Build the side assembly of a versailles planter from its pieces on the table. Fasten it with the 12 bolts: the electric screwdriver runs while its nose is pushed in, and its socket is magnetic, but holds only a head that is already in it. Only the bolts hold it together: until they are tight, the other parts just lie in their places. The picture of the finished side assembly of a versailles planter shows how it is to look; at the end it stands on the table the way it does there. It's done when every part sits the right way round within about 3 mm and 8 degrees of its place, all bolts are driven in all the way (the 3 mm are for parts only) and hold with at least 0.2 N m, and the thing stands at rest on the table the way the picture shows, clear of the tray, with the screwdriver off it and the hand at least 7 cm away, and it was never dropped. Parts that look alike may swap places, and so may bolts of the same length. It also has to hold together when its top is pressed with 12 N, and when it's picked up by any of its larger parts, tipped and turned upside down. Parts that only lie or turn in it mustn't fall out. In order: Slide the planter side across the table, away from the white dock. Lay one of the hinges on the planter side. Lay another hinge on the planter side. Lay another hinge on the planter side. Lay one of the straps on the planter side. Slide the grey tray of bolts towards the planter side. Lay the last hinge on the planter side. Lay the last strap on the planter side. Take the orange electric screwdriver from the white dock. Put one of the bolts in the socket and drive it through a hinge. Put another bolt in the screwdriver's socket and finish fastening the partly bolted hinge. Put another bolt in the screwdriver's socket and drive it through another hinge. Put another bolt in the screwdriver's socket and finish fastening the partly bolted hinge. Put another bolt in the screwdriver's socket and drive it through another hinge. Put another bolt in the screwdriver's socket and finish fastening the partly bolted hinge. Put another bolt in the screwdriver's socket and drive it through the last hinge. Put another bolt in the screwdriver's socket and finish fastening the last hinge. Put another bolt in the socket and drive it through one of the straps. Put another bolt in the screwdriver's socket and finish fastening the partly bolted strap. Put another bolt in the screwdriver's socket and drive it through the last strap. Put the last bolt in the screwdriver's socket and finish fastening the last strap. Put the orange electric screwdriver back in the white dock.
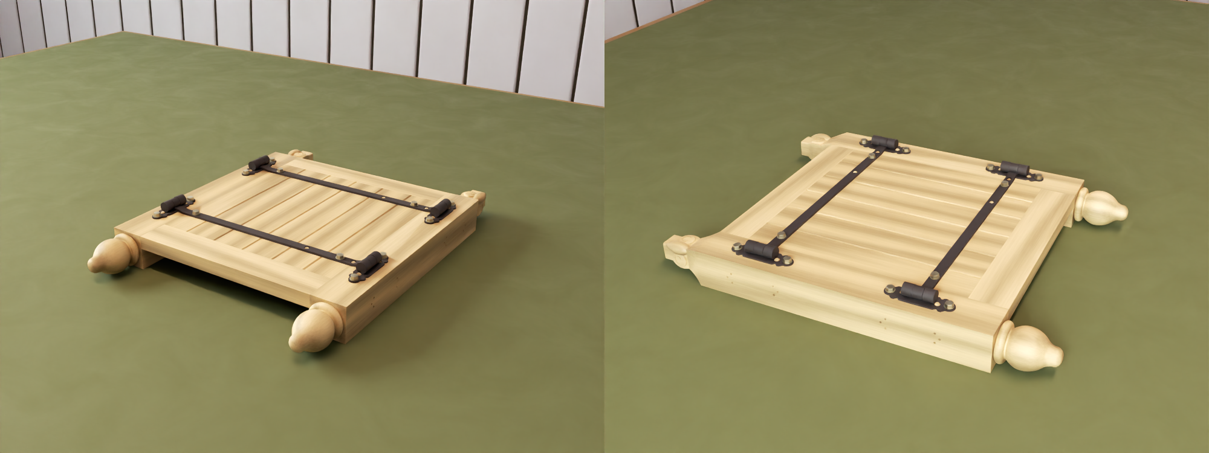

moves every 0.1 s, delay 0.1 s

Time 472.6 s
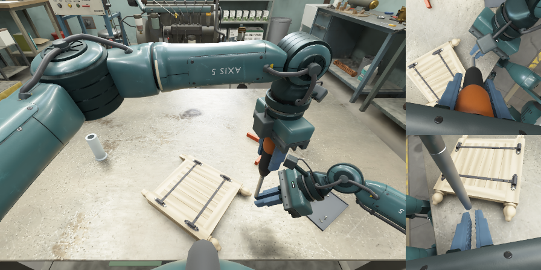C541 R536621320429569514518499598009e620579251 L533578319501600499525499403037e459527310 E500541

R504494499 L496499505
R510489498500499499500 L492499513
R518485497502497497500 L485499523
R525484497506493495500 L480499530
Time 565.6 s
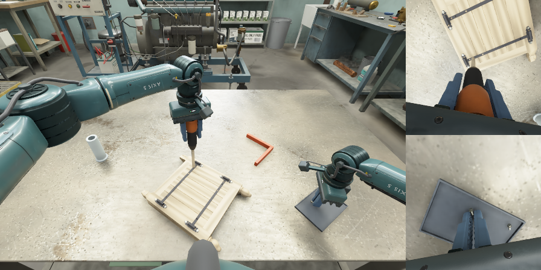C541 R593645331501600500528500596006e620571262 L490600363500600499405500468037e434543313 E500541

hold
R498501500
R498501500500500500495
hold
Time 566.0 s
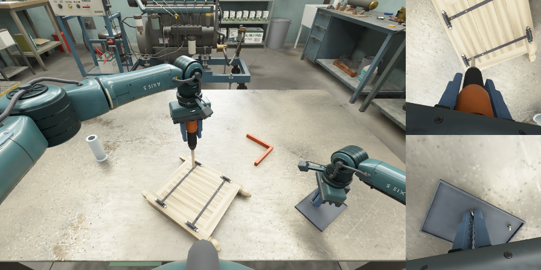C541 R593645331502600500528500596005e620571263 L490600363500600499405500468037e434543313 E500541

hold
hold
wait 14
R500498500 L500500500
R500491501 L500503500
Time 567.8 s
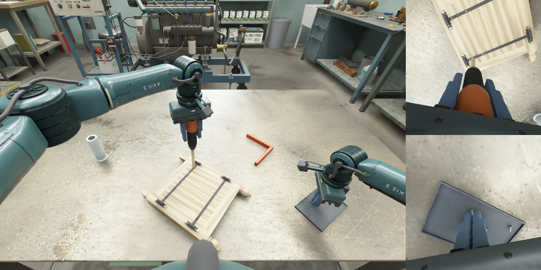C541 R593645331501600500528500596002e620571263 L490600363500600499405500468037e434543313 E500541

R499482501 L500505500
R496472501500500501500 L500506500
R489469501501499504500 L500509500
R475475503501499508500
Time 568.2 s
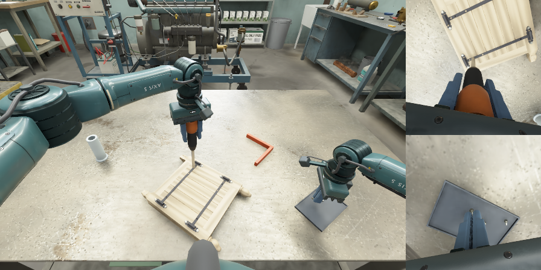C541 R592638331501600500528499596002e621569263 L490601363500600499405499468037e434543313 E500541

R462483504502499512500
R452492505502498514500
R449498505503498516500 L499506500
R447499505503498516500
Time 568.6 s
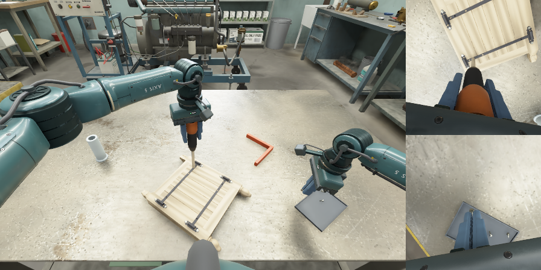C541 R577630333486599503526501596002e620569264 L490602363500600499405499468037e435543313 E500541

R447498505504498516500
R448498505504498516500 L500506500
R448498505504498516500
R448497505504498516500
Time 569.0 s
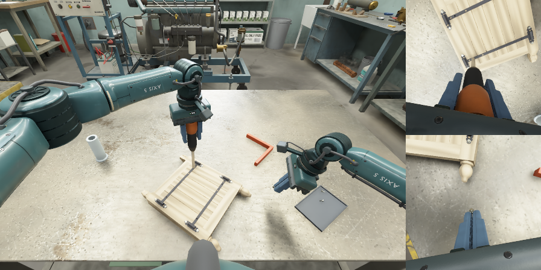C541 R555629335463592508523501597002e616575267 L490602363500600499405500467037e434543313 E500541

R448497505504498516500
R449497505504498516500
R450499505504498515500 L500506500
R453502505503499512500
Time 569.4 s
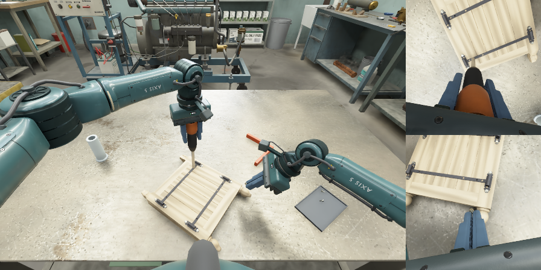C541 R532628337442581511520500598002e609583270 L490602363500600499405499468037e435544313 E500541

R457505506502499508500
R461509506501500504500
R465511505501500502500 L500506500
R470512505
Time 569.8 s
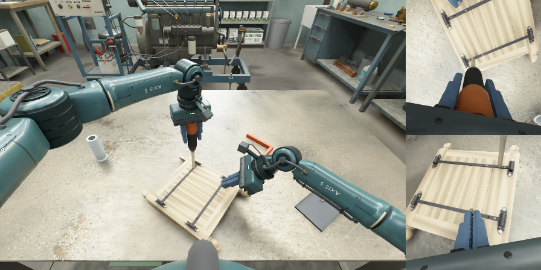C541 R513630340432572513518500598002e599590274 L490602363500600499405499467037e435544313 E500541

R476511505
R485510504 L499506500
R493508502
R498508500
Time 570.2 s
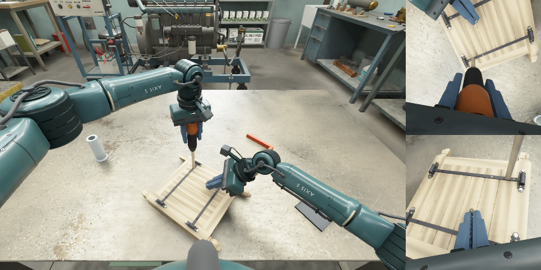C541 R503634341431572513518499598002e591594278 L490602363500600499405499468037e435544313 E500541

R500507500 L500506500
R501505500
hold
hold
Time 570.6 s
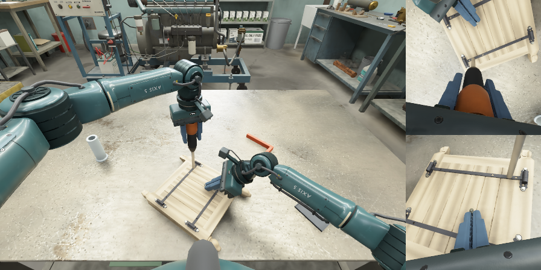C541 R502636342431571513518499598002e590594278 L490602363500600499405500467037e434544313 E500541

hold
L500506500
hold
L500506500
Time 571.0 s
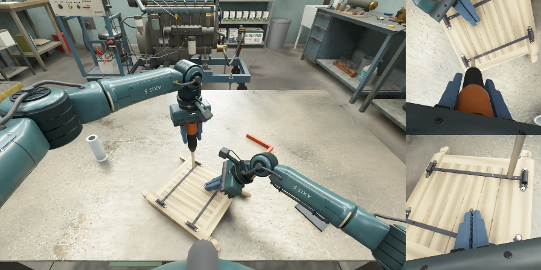C541 R502636342431571514518499598002e590594277 L490602363500600499405500467037e434544313 E500541

hold
L500506500
hold
hold
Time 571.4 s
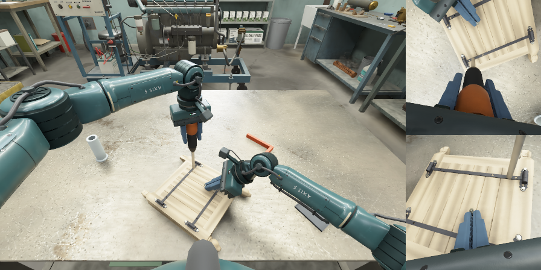C541 R502636342431571514518499598002e590594277 L490602363500600499405499467037e434544313 E500541

hold
hold
hold
hold
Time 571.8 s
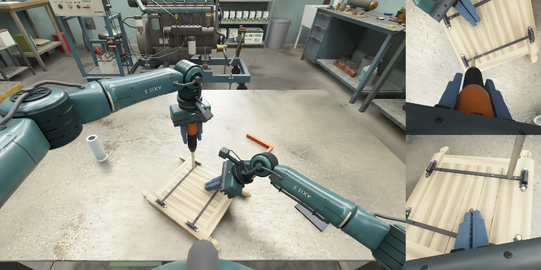C541 R502636342431571514518499598002e590594277 L490602363500600499405499467037e435544313 E500541

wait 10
L500504500
L500500500
L500496500
L499494500
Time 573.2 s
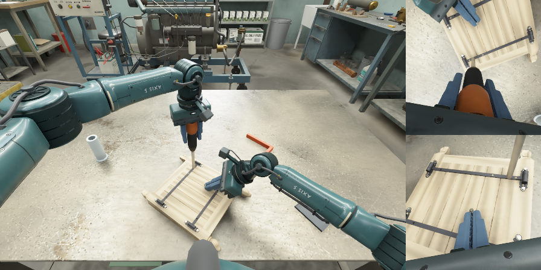C541 R502636342431571513518499598002e590594277 L490602363500600499405499467037e434543313 E500541

L499490500
L500483500
R503501499 L502482498
R508498495 L506484495
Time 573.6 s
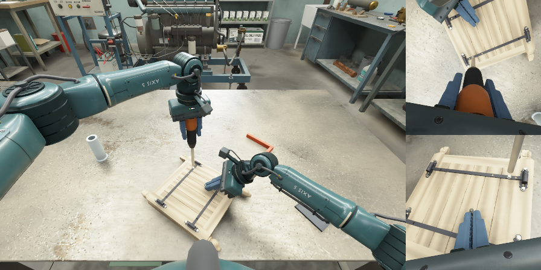C541 R502636341431571513518499598002e590594277 L490597363500600499405500467037e434542313 E500541

R515493490500500502500 L510480490
R521487486501500505500 L516472485
R526485481501500509500 L521469480
R531486478502500514500 L526472475
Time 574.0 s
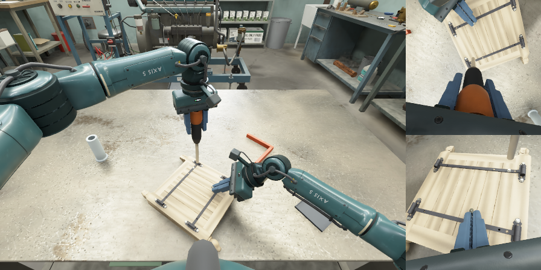C541 R509633337428568514519499598002e596593273 L495587358500600499405500468037e434537313 E500541

R534488476503500519500 L530479471
R535488475504500521500 L534488467
R534489476504500521500 L534496465
R533491478503499519500 L535500465
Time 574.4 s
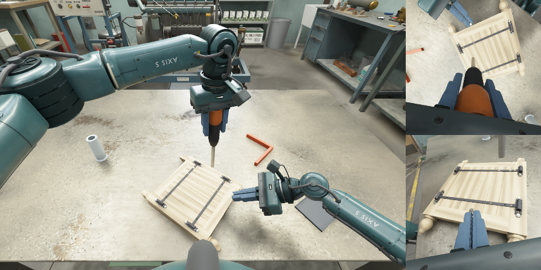C541 R523627326413546517519500598002e609591255 L508580345500600499405499468037e439533313 E500541

R528493482503500516500 L535502466
R520494487502500512500 L536502466
R512496492501500508500 L534502467
R505498496 L532501468
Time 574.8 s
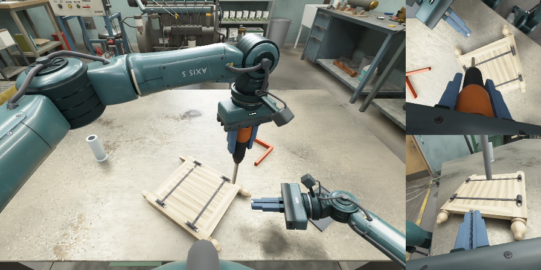C541 R534624319405527518519500598002e613591241 L523581330500600499405499467037e449533312 E500541

L527501473
L520501480
L512500489
L505500495
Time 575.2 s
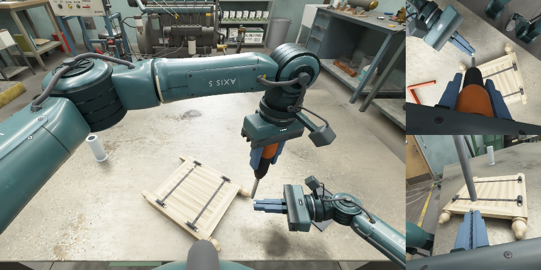C541 R534624319405525518519500598002e613591240 L533582320500600499405499467037e458533311 E500541

L501499499
hold
hold
hold
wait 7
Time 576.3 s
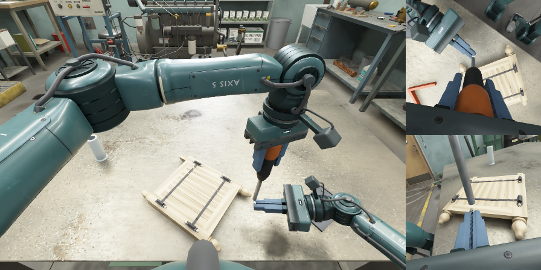C541 R534624319405525518519500598002e613591240 L534582319500600499405500468037e459533310 E500541

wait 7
L500500499500503500500
R500499501 L501501499500507500500
R499499502 L501502499500509500500
R499498501 L501502499500509500500
L500501499500506500500
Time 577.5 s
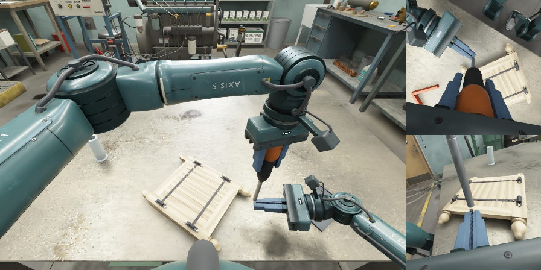C541 R534624319405525518519500598002e613591240 L534583319500600499403500475037e459533310 E500541

hold
R500500500
hold
hold
R500500500
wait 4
R500499500
R500496500
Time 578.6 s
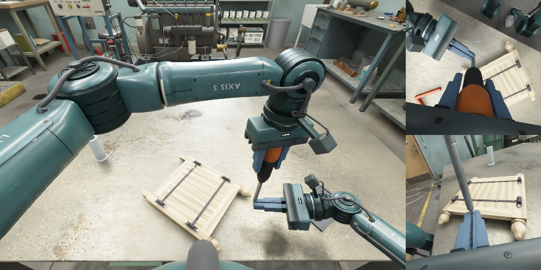C541 R534624319405525518519500598002e613591240 L534583319500600499402500480037e459533310 E500541

R500496500
hold
L500500500500491500500
L500500500500475500500
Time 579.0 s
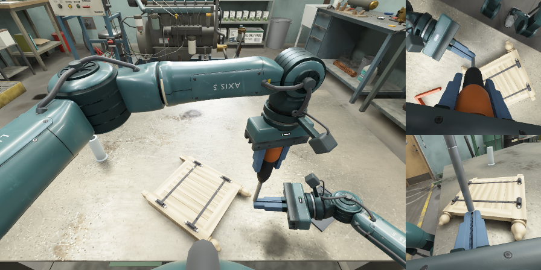C541 R534623319405525518519500598002e613591240 L534583319500600499402500480037e459533310 E500541

R500498500 L499500500500465500500
L499500500500462499500
L499500499500461500500
L500501499500461500500
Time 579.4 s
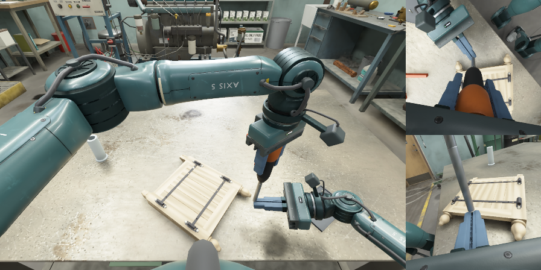C541 R534623319405526518519500598001e613591240 L534583319501600498420500440037e458533311 E500541

L500501499500462500500
L500501499500462500500
L500501499500462500500
L500501499500461500500
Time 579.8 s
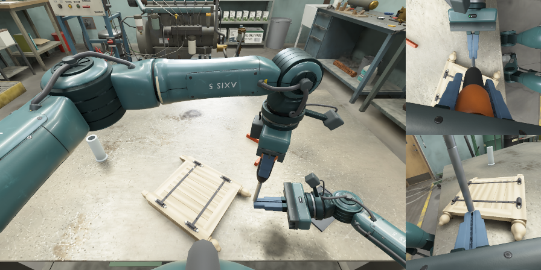C541 R534623319405526518519500598001e613591240 L533583319501600499465500406037e458532311 E500541

L500501500500461500500
L500501500500462500500
L500501500500472500500
L500501499500487500500
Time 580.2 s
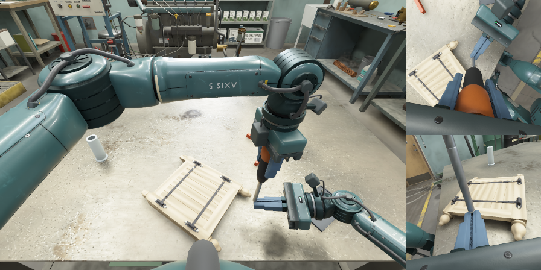C541 R534623319405526518519500598001e613591240 L533583318502600500515499401037e458531310 E500541

hold
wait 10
R500499500
L500500500500501500500
L500500500500512500500
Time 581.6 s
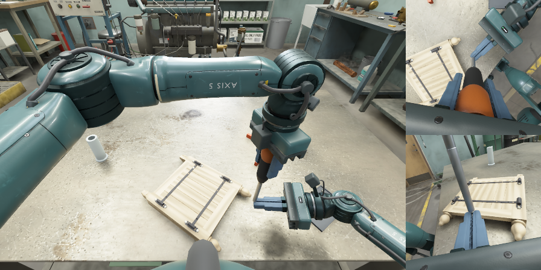C541 R534623319405526518519500598002e613591240 L533583318502600500533500406037e458530310 E500541

L500500500500526500500
L500501500500534500500
L500501500500536500500
L500500501500536500500
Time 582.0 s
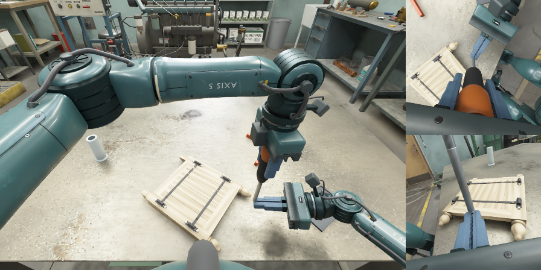C541 R534623319405525518519500598002e613591240 L533583318502600500509500400037e458531310 E500541

L501500501499535500500
L501500500500535500500
L500499500500535500500
L500499500500536500500
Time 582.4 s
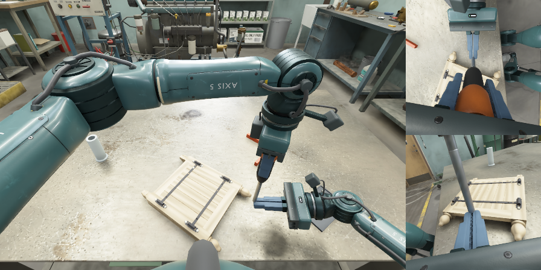C541 R534622319405525518519500598002e613591240 L534583319501600499452499412037e458532310 E500541

L500499500500535500500
L501500500500535500500
L501499500500534500500
L501499500500524500500
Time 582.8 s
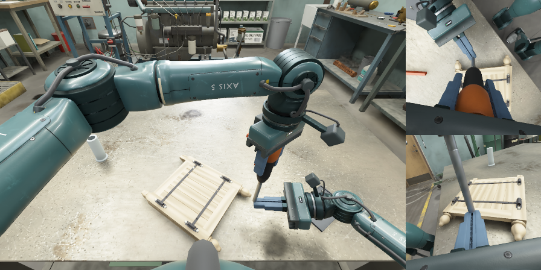C541 R534622319405525518519500598001e613591240 L534583319500600499415500448037e459533310 E500541

hold
L500500500499502499500
hold
L500499500
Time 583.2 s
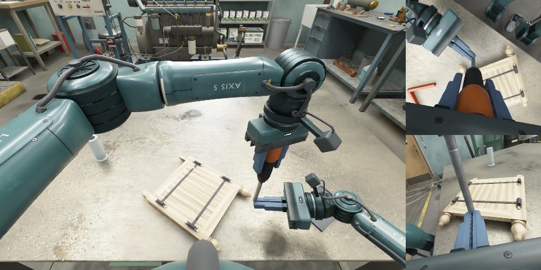C541 R534622319405525518519500598002e613591240 L534583319500600498405499468037e459533310 E500541

hold
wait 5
R500500500500500500514
R500500500500500500507
hold
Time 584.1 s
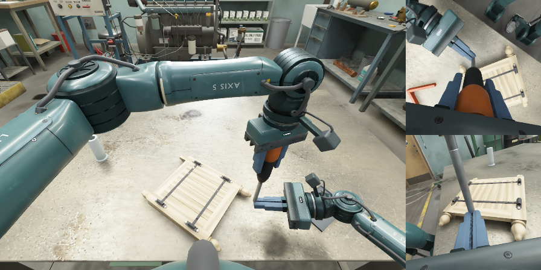C541 R534622319405525518519500598002e613591240 L534583319500600498405500467037e459533310 E500541

hold
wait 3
L500497500
L499494500
L499491500
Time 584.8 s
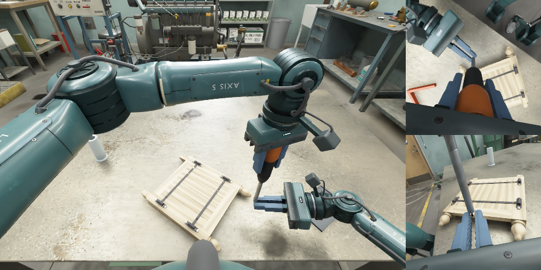C541 R534622319405525518519500598008e613591240 L534583319501600498405500467037e459533310 E500541

L500490500
L500493500
hold
hold
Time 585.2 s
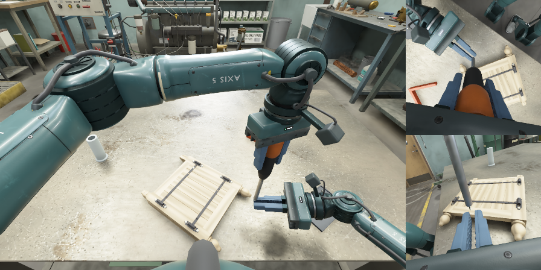C541 R534622319405525518519500598008e613591240 L534580319500600498405500467037e459531310 E500541

hold
hold
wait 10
R503499499 L496499501
R510497498 L488499503
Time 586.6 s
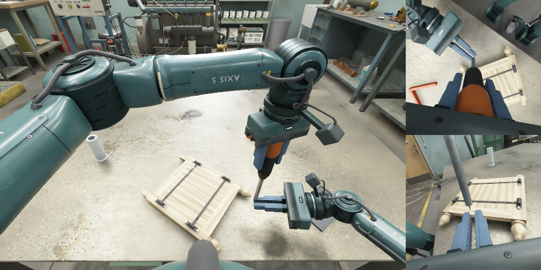C541 R534622319405525518519500598008e613591240 L534580319501600498405500468037e459532310 E500541

R518495497498500499500 L476499505
R525493497494502499500 L464499508
R528495499486504497500 L456498510
R528500502475507494500 L452499510
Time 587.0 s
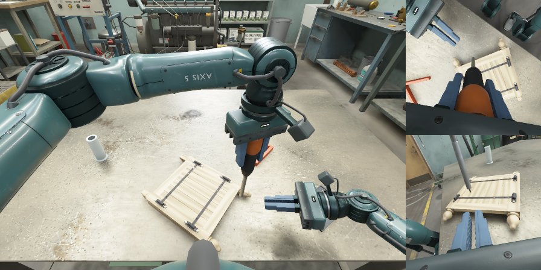C541 R543620318406528518521506598008e617587238 L522580322501600498405500467037e449532312 E500541

R527504506465512491500 L450500511500500501500
R526508508459517489500 L450500512
R525509508458521488500 L450500511
R525509508458524488500 L451499511
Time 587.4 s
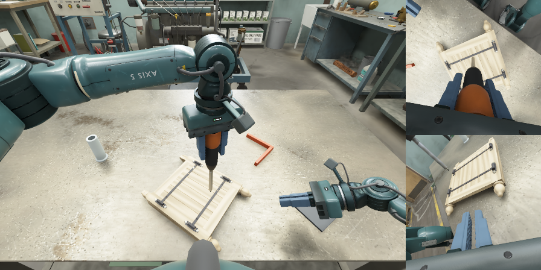C541 R555623320414549516542549576008e624574242 L501580327500600498405500467037e430533312 E500541

R525508508460527487500 L453502510
R526509509461530487500 L455506510
R526509509464532487500 L461512509
R526509509466534486500 L469517507
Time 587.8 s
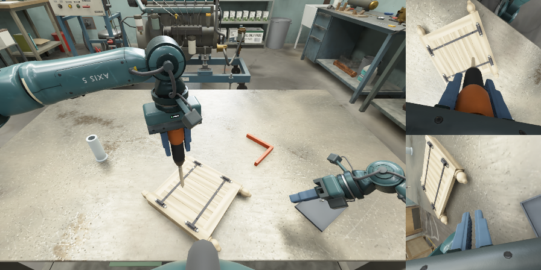C541 R566626323431571512572567516008e627565247 L481582331500600498405500467037e412535307 E500541

R527508508468537485500 L476522506
R527508508471539485500 L480526505
R527507508475541485500 L483524504
R527506508478542484500 L487520502
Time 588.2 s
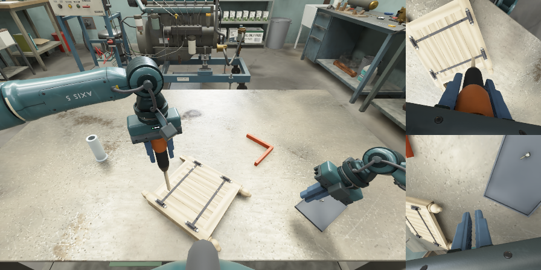C541 R576629325451587508576547456008e627563252 L472591334500600498405500467037e403540303 E500541

R527506508481543484500 L493512501
R528507508483545483500 L497504500
R527507508487544483500
R525507508491541484500 L500499500
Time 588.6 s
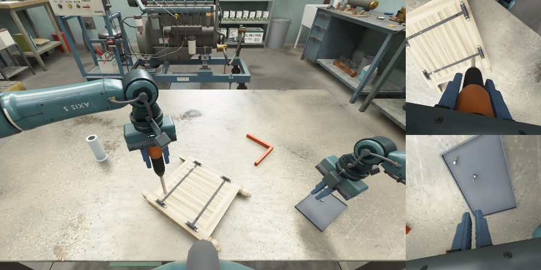C541 R588632329480598503531509405008e625564258 L468597334500600498405499468037e400543302 E500541

R519511506494533487500
R512517504497522491500
R507520502499512495500
R503518500
